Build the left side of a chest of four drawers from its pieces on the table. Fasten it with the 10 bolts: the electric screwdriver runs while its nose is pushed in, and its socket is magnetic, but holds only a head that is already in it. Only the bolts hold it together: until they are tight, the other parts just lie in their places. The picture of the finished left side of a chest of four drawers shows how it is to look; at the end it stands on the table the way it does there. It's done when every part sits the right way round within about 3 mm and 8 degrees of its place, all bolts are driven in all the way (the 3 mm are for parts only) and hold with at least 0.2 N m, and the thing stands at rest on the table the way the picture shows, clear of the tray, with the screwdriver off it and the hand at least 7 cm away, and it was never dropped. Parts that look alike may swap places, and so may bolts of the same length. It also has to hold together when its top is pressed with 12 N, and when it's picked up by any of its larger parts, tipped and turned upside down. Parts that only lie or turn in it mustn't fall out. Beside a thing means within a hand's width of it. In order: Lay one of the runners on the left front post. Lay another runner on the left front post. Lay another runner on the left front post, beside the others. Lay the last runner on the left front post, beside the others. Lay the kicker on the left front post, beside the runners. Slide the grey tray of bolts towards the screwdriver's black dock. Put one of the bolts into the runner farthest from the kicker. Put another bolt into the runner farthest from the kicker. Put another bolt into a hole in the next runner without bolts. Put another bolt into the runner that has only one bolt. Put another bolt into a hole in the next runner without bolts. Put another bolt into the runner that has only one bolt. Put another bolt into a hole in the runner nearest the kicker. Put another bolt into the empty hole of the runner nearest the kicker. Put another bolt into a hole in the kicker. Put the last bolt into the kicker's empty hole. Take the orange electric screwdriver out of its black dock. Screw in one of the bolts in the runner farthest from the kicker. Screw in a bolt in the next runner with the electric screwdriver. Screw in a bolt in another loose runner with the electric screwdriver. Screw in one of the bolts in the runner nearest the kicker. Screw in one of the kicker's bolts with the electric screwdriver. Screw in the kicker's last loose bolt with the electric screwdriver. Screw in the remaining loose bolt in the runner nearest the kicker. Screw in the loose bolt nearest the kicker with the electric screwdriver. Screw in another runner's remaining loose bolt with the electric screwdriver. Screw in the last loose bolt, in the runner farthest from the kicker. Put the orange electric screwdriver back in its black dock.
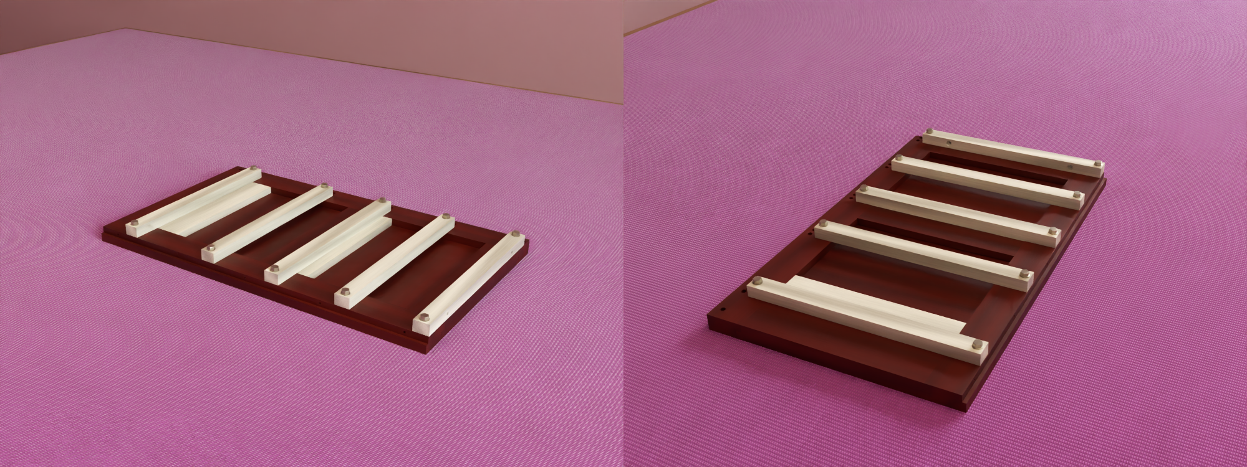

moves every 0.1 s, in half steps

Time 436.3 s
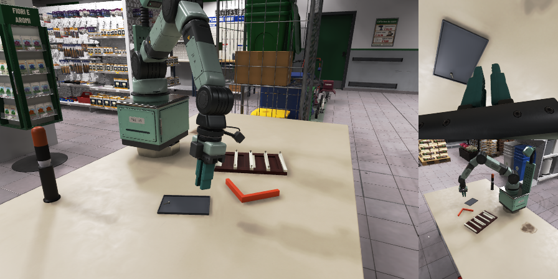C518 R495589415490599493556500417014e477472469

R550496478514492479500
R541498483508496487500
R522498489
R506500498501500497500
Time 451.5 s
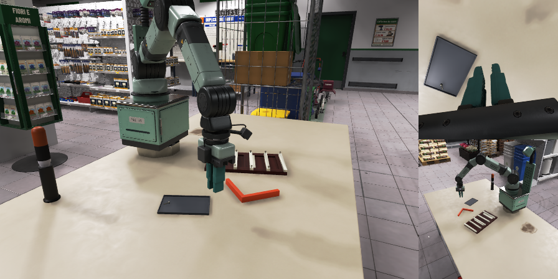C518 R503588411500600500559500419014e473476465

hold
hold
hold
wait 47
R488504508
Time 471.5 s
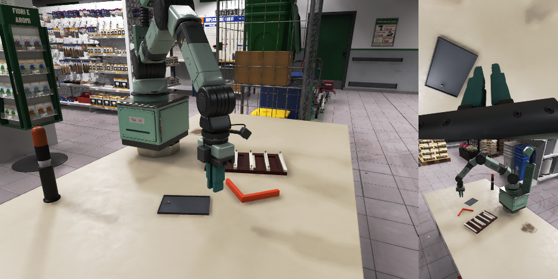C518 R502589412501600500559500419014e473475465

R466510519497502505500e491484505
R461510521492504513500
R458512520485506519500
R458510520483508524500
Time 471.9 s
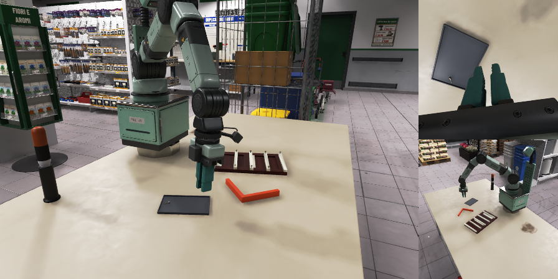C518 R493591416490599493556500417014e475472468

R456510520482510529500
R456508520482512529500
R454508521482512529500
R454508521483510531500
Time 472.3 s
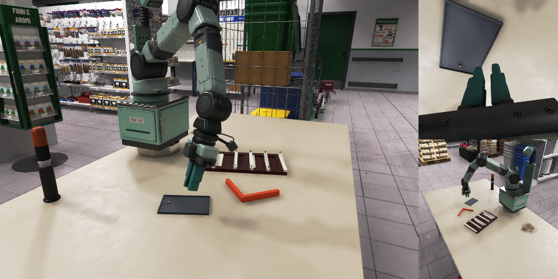C518 R484593420469594482549500413014e489472477

R454508521483510533500
R454506519483510531500
R454508521485512532500
R459508522485512532500
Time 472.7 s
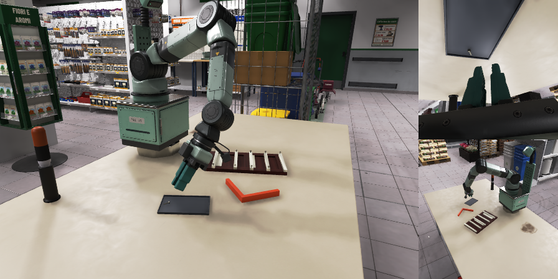C518 R474595424448582476542500409014e504480488

R459510523485510532500
R459514523487510531500e549566537
R464518518490508526500
R475526512492506519500
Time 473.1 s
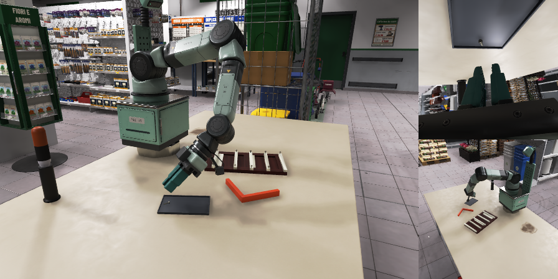C518 R467597429432568473537500407014e515494495

R485524507
R493514504
R499504503500500500500
hold
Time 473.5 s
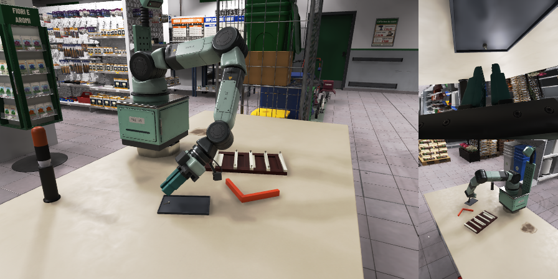C518 R465601430429565473535500406014e517499496

hold
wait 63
R501486497
R505468494501498497500
R517460488506496486500
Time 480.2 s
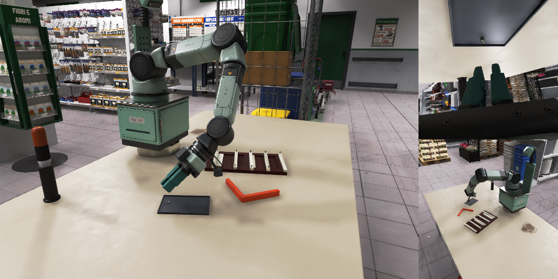C518 R466596429430566473536500407014e516496496

R531466484511492475500
R541474478513490469500
R547484477514488466500
R550488473516488465500
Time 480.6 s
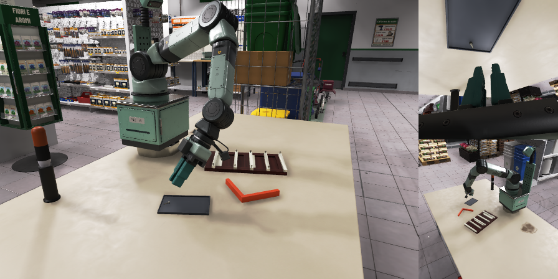C518 R475592424449582475543500410014e506480490

R553492475519488467500
R556492472519488467500
R557494474519490467500
R557496475519490467500
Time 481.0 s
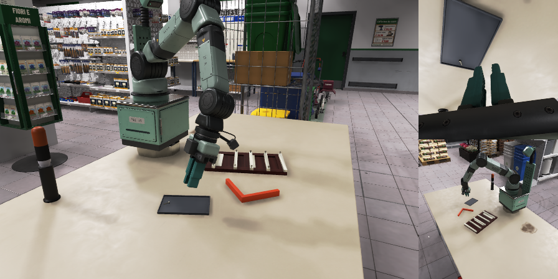C518 R487590419472595484550500414014e491472480

R557496474521488466500e419492442
R555496476521488468500
R553496475519490469500
R549498476517492476500
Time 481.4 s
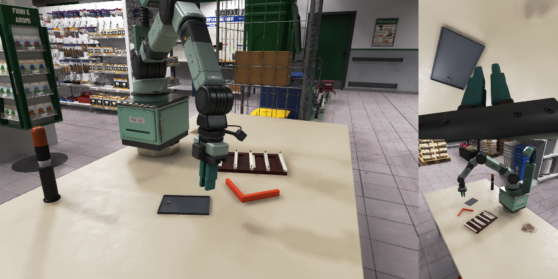C518 R497589414493600495557500418014e476472469

R541498478512494484500
R529498486505496490500
R511500494
hold
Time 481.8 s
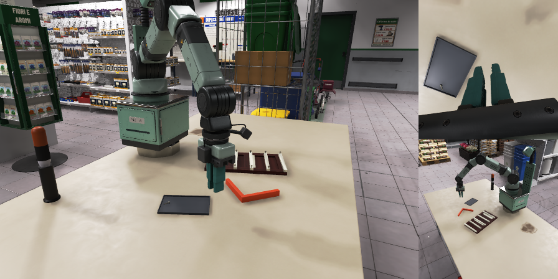C518 R503588411501600500559499419014e473476465

hold
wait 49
R493502504
R479506513
R466510519498502507500
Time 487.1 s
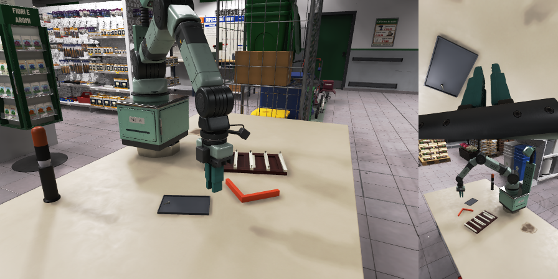C518 R501589412501600500559499419014e472475465

R461510521492506513500
R459510522486508521500
R455508518481510527500
R455508518482510529500e561498541
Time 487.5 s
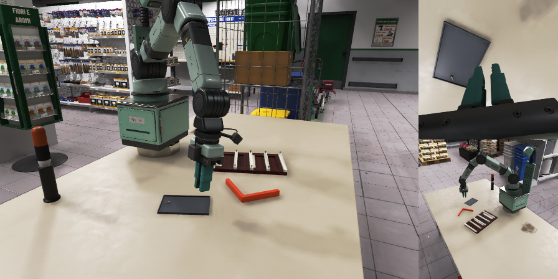C518 R492591416487599491555500416014e480472471

R454508519482510529500
R453508517483510531500
R457506518483510531500
R457506518483510531500
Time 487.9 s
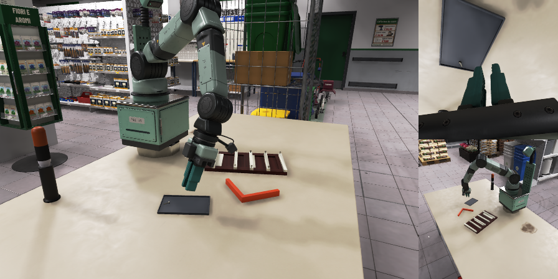C518 R483593420466592481548500412014e494474480

R458508520483510533500
R457510518483510533500
R455512518485510532500
R458514520486510530500
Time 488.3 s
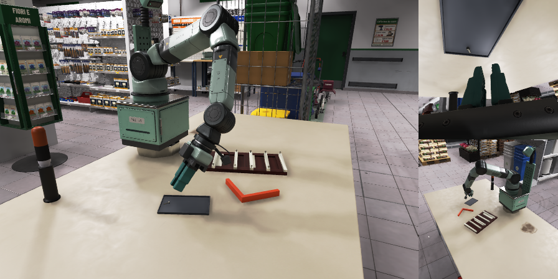C518 R473595424444579474542500409014e508485490

R461514521487510531500
R468520519488508527500
R476526512493504517500
R487522506496502508500
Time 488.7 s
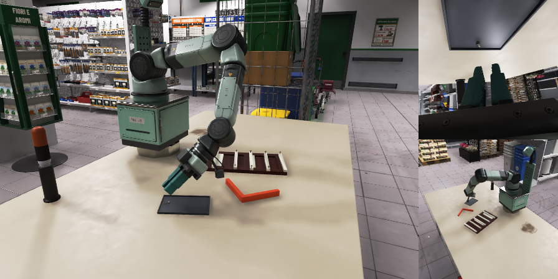C518 R466599428430566472537500407014e516498496

R495510504
hold
hold
hold
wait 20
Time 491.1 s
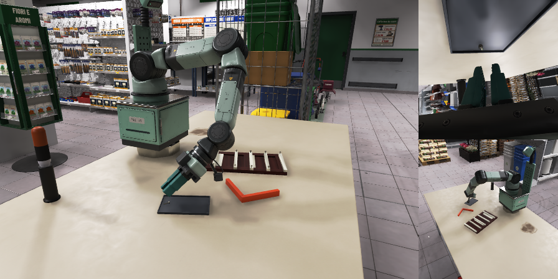C518 R466600428429565472536499407014e517500496

R500504500
R499514503
R499524504e500516494
R500526506
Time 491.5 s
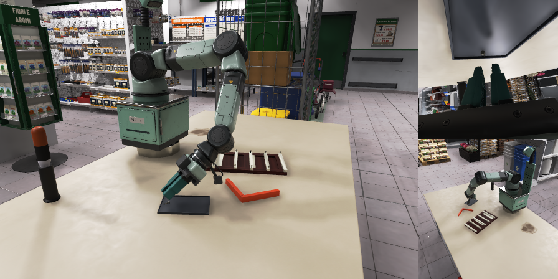C518 R466604429429564472536500407014e517502496

R499524504
R501520504
R501514502
R500510500
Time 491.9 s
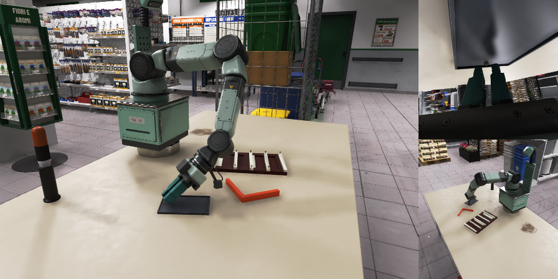C518 R466608429429565472536499407014e517505495

R500508500
R500508500
hold
hold
R500502500
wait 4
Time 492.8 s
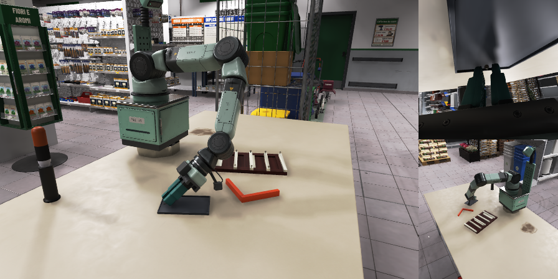C518 R466609429429564472536500407014e517506495

hold
hold
hold
hold
R500502500500500500486
hold
hold
R500502500
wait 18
R500498500
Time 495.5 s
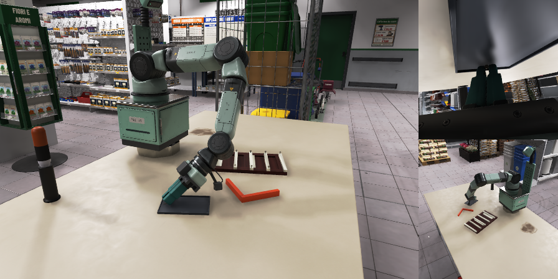C518 R466609429429564472536500407006e518507495

R505478503501500497500
R513456506504500492500
R537448518508500481500
R565452532512500471500
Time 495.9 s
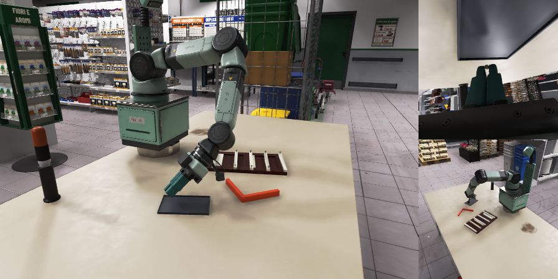C518 R469602431433570474536500407006e516496496

R587464544514500466500
R595478549516500464500
R595490549516500464500
R599494548516500464500e460440487
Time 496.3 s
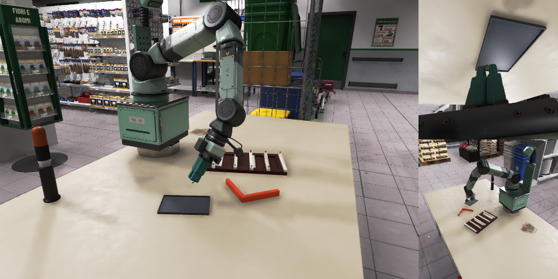C518 R486596439451585480537500407006e509477497

R599498548516500465500
R604498549516500464500
R602500549516500464500
R605500553515498462500
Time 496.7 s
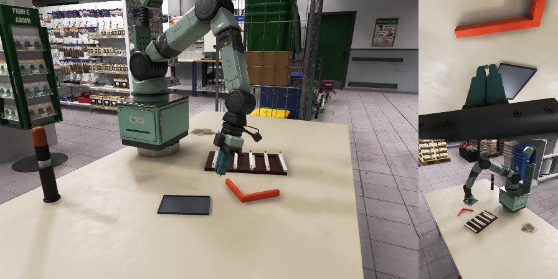C518 R510595451477597491537500407006e502469494

R603500553518498463500
R601496552518500463500
R600496550516500464500
R602496551516500464500
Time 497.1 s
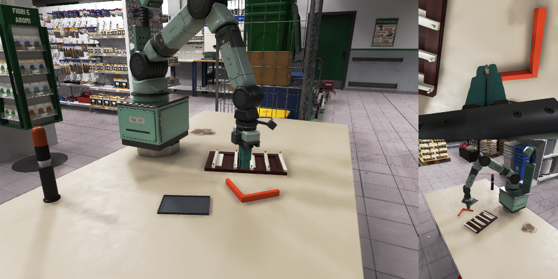C518 R531595462503600502538501408006e497467490

R601496552518500463500e468512453
R598496551518500463500
R602500549517500461500
R601508548516498464500
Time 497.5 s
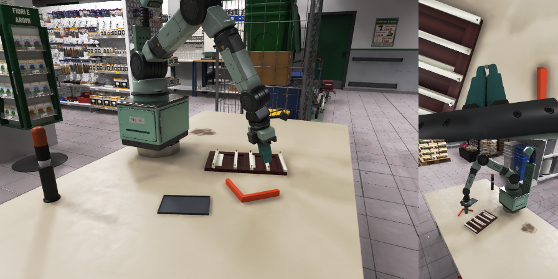C518 R549594471525596512539501408006e492471481

R592522546516498465500
R578534540515500468500
R546540525510500478500
R519540513505500488500
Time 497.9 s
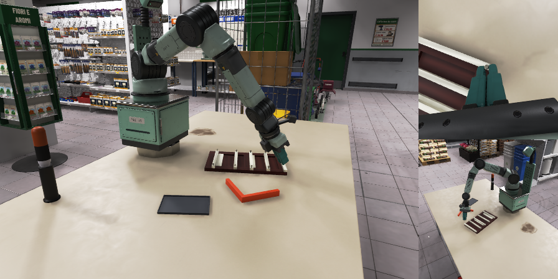C518 R568599480547585522540502408006e489485470

R503526503
hold
hold
hold
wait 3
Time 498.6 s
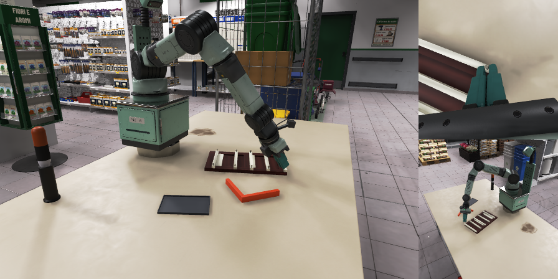C518 R568603481549584523540501408006e489489468

hold
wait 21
R499504503
R499508503
R499508503
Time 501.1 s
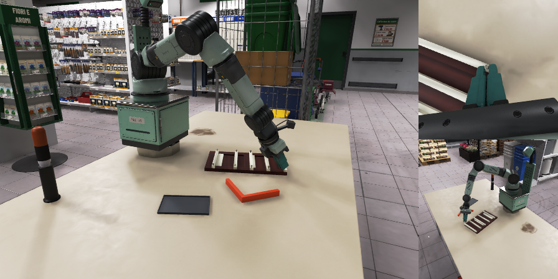C518 R568604481549584523540501408006e489490468

R500506500
R500506500
R500506500
R501506502
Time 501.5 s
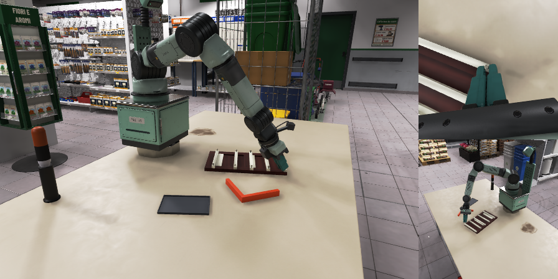C518 R568605481549584523540501408006e489491468

R501506502
R500506500
R500506500
R498506501
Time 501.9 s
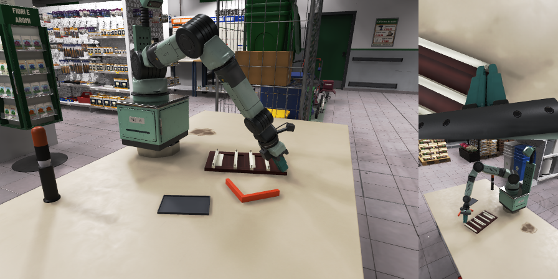C518 R568606481549584523540501408006e490492467

R498504501
hold
hold
hold
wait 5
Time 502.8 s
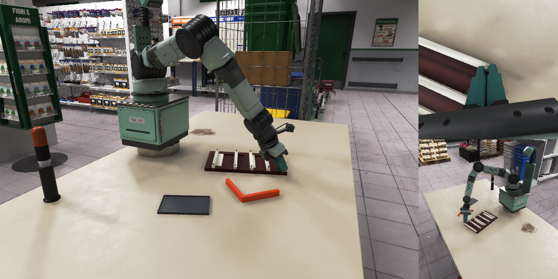C518 R568607481549584523540501408006e489492467

hold
hold
hold
hold
hold
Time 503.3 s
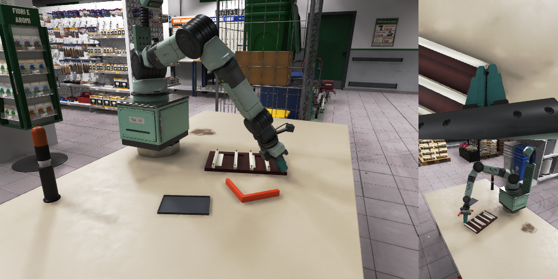C518 R568607481549584523540501408006e489492467

hold
hold
hold
hold
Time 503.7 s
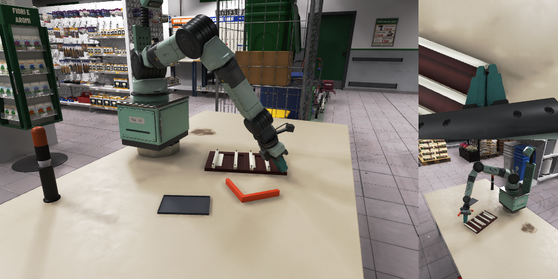C518 R568607481549584523540501408006e489492467

hold
hold
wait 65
R500502500500500500514
R500502500500500500508
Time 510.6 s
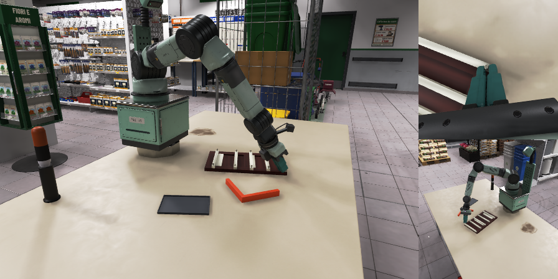C518 R568607481549584523540501408006e489492467

R500500500
hold
R500498500500500500540
R499482498500500500540
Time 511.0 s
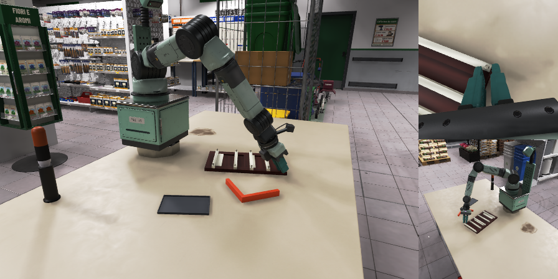C518 R568607481549584523540501408014e489492467

R495458497500500500540
R473436488500500500538
R445430478501498502500
R421438469499496503500
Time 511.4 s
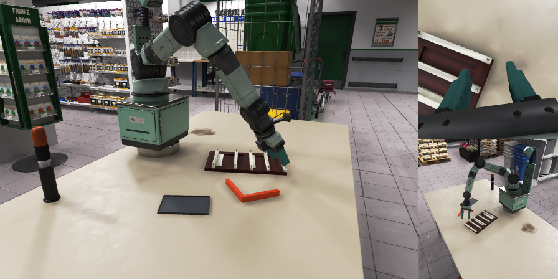C518 R562595479548585523541501409058e483481467

R407452467499494503500
R397462461497492505500e414456481
R397470461497490505500
R395474460498488507500
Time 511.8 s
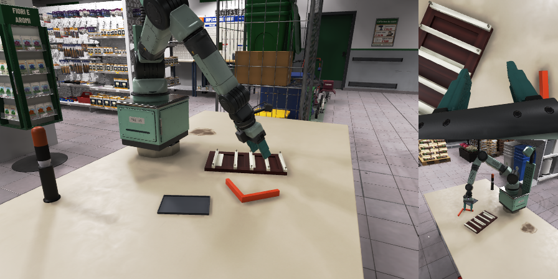C518 R542586471545586523545500411058e466471464

R396474462498486507500
R399476465496486508500
R398476463496488508500
R398476463496486508500
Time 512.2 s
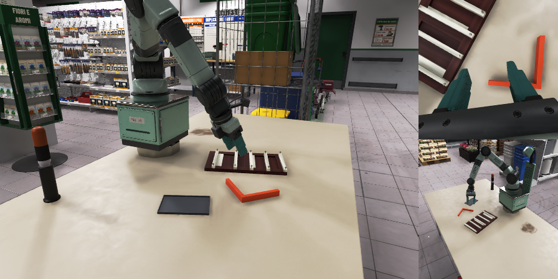C518 R522582465539589525553501415058e451464465

R397474461496486508500
R398476463496486508500
R396476464495488506500
R394476464495488506500
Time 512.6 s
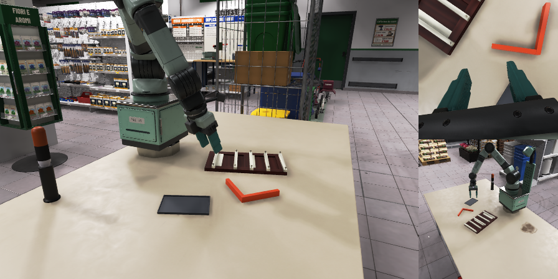C518 R498576456532591525561500421058e438458469

R394474464496486508500
R397474466496486508500
R393474467494486506500e445482526
R392474469494486506500
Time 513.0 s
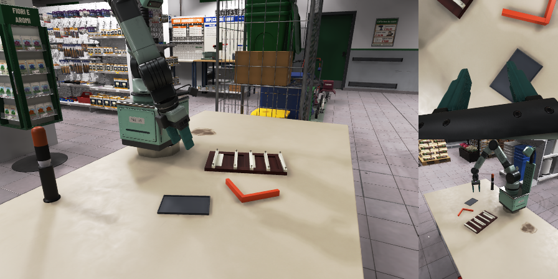C518 R476570449526593525569500427058e426453474

R390472472495488506500
R390470478495488506500
R390472485494486506500
R389472489494486506500
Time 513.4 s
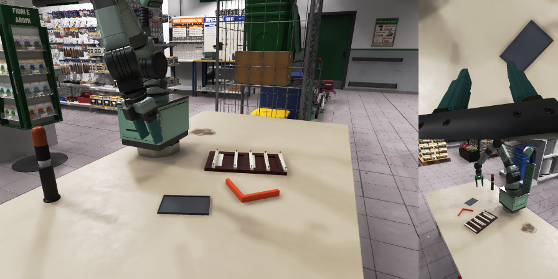C518 R455565444521595523574500433058e417448481

R388472492494486506500e457484537
R389472493493486504500
R391472495495488504500
R389470495495488506500
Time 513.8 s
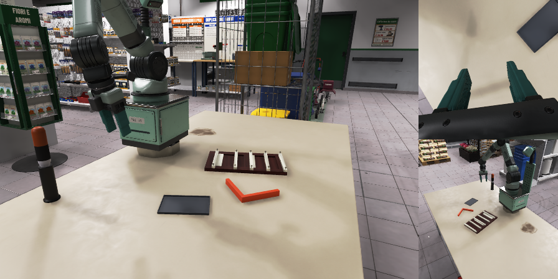C518 R432559443515597520581499441058e409445489

R389468495494486506500
R390470497493486504500
R389470495493488504500e466496532
R391474495495490504500
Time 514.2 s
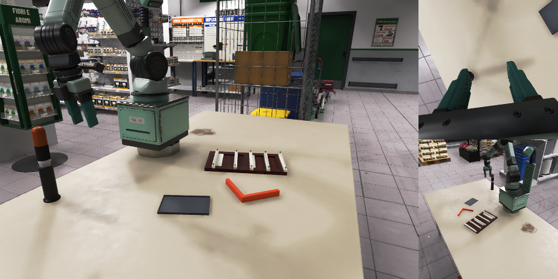C518 R409553442511598517586499449058e403443496

R389474493497492503500
R391476495497494503500
R391478495498496501500
R408490496498496501500e462520506
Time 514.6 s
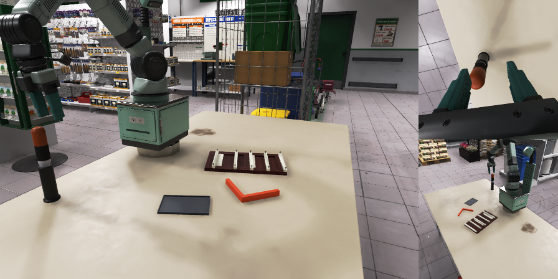C518 R383546441508599514589499454058e396445499

R436506497
R468510500
hold
R498500501
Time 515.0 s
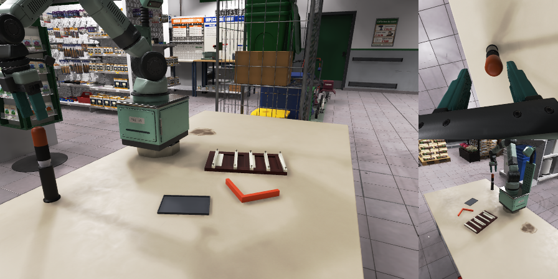C518 R374548440508599514589499455058e391448499

hold
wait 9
R500502500
R507518496
R512540492
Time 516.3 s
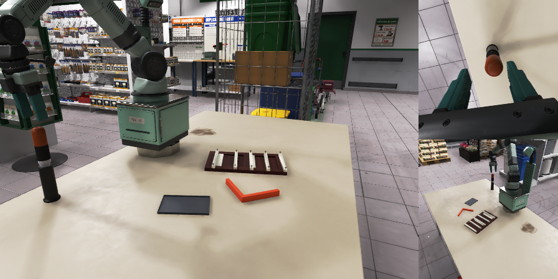C518 R375549440508599514589499455058e391448499

R510566493
R503584497e474538471
R499588498
R499576498
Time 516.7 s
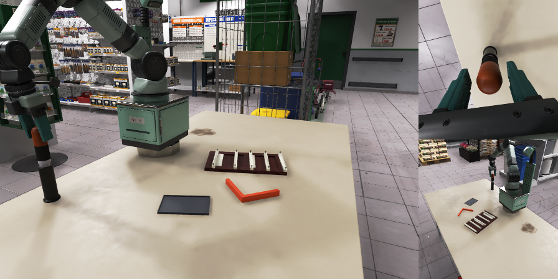C518 R376565439508599514589499455058e387456493

R502556499
R503538501
R501520502
hold
